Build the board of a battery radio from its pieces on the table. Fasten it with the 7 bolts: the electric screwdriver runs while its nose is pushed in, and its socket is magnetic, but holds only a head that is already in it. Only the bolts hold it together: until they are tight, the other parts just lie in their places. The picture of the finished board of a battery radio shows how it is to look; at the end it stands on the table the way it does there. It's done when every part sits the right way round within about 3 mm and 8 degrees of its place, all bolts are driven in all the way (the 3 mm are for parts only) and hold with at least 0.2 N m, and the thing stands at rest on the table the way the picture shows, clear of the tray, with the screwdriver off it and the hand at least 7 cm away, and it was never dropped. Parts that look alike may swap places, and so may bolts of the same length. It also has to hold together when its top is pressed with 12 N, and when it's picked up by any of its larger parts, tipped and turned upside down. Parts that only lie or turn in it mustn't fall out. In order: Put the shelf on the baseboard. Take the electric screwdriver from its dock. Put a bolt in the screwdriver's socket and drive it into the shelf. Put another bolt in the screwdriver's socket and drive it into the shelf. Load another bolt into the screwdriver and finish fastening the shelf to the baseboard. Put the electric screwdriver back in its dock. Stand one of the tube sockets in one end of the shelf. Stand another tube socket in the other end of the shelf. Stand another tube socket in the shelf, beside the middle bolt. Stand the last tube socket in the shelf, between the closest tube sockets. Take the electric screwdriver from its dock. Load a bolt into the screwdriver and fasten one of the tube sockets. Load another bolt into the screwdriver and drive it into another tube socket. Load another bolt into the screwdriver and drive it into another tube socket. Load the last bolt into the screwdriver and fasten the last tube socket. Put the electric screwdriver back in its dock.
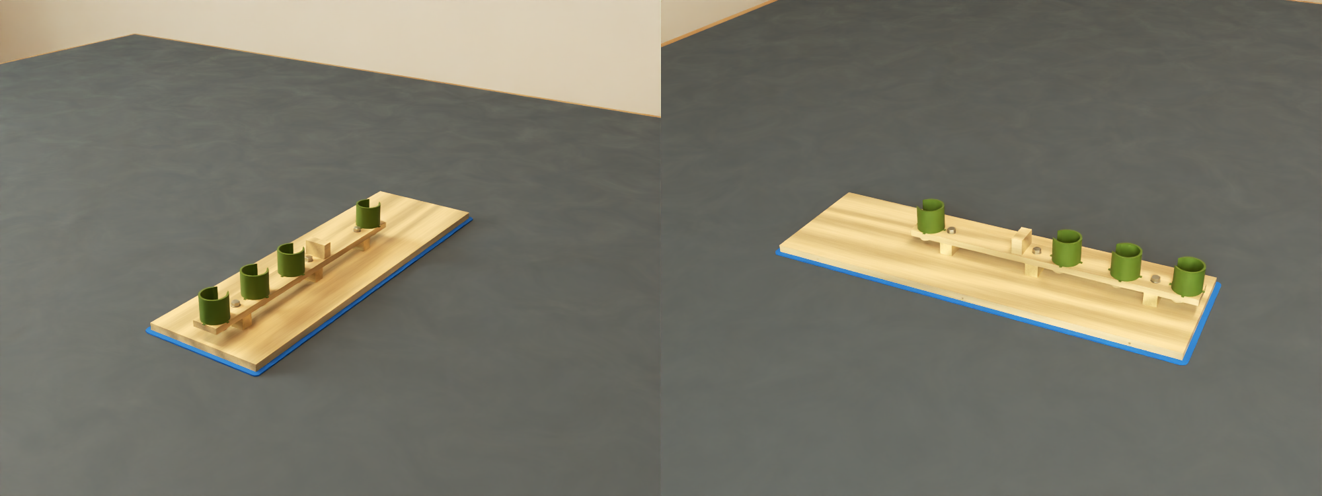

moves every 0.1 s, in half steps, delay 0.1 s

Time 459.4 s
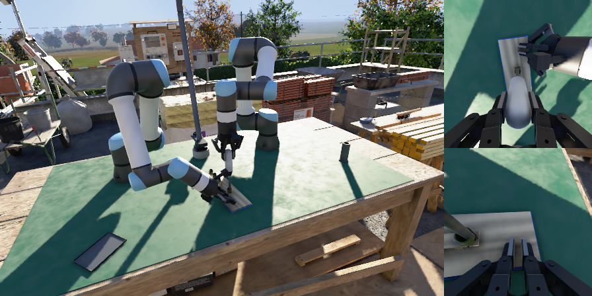C525 R502662463569570517535489407010 L500619480500600498407499464032

hold
hold
hold
hold
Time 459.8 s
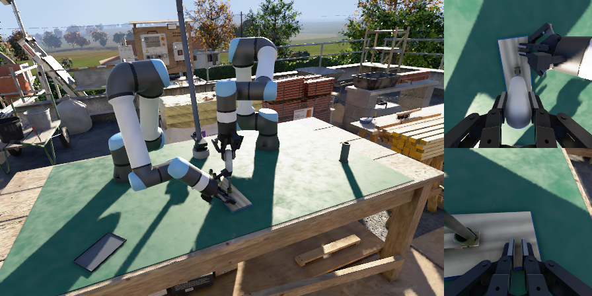C525 R502662463569570517535489407010 L500619480500600498407499464032

hold
hold
hold
hold
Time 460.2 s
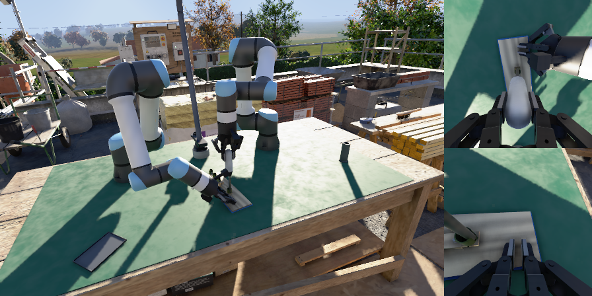C525 R502662463569570517535489407010 L500619480500600498407499464032

hold
L500508500500502500500
hold
hold
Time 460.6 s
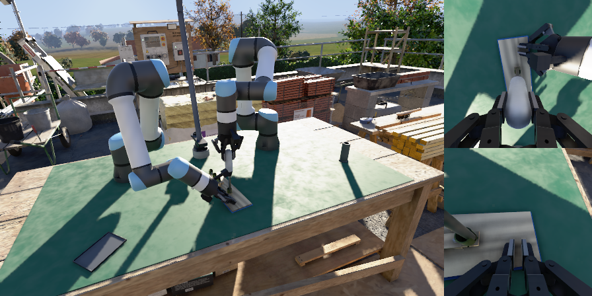C525 R502662463569570517535489407010 L500619480500600498406499465032

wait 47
L499506502
L500502500
L500494500
L500482500
R500506500 L502466501
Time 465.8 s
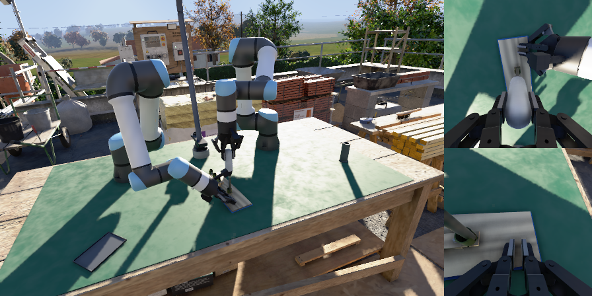C525 R502662463569570517535489407010 L500618480500600498406499465032

R497500501 L504446501
R496490500 L507442503
R494474500 L518448509
R491458496498500499540 L533456515500502500500
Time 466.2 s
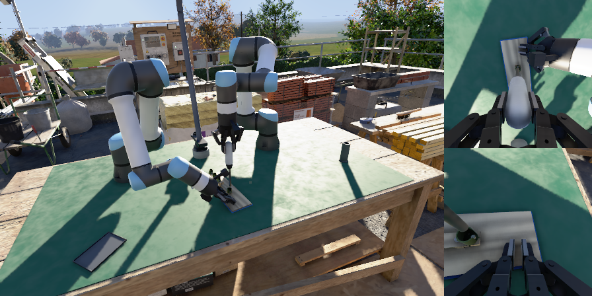C525 R502661464569570517535489407010 L501609481500600497406499465032

R482450496495498502540 L551468523
R472448494490494505536 L568476530500502500500
R457456495480486507500 L579486534501502498500
R441466493471478510500 L584490538501504498500
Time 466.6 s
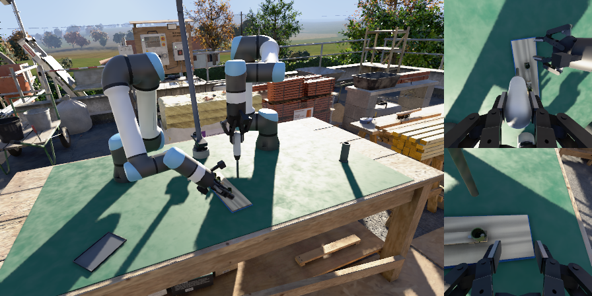C525 R497650462567573515538484409060 L514601486499600497406498466032

R424470491463470514500 L588490539
R411472488457462518500 L590490540501504498500
R404476489456456522500 L590490540503504499500
R400476488456452526500 L592490541
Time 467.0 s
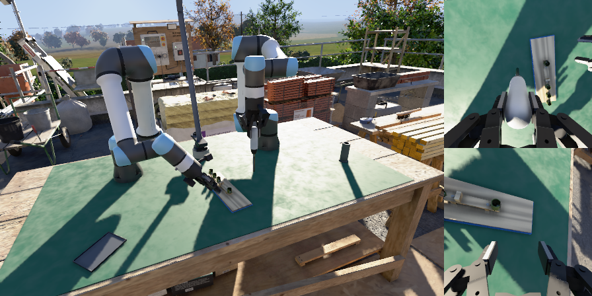C525 R480644460557582508560465429059 L533600495499600497405499469032

R400476488462450528500 L590490538501504498500
R402476489465448530500 L588490537
R400476488469446531500 L590490538501504498500
R400476488475444531500 L590488540
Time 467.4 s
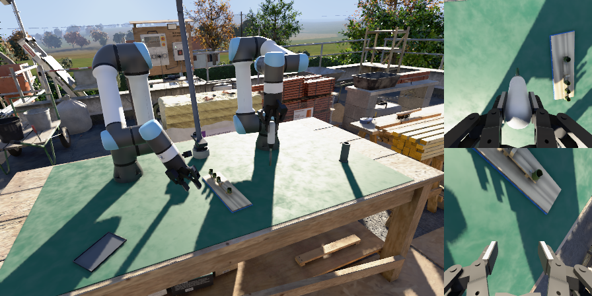C525 R461639458542591501585462463059 L550598502499600498404499471032

R398474487479442533500 L590488540501502498500
R398474487483442534500 L588490539501504498500
R401472486487440534500 L590490540
R407474486493442531500 L592488541503504499500
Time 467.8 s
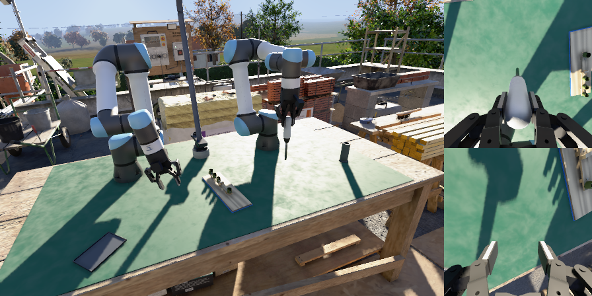C525 R439634456521598499597479507059 L570596511499600498403499474032

R421480489496450526500 L592488541
R435484491500458522500 L592490541501502498500
R457488495501472515500 L590488540501504498500
R475494497500484511500 L590488538
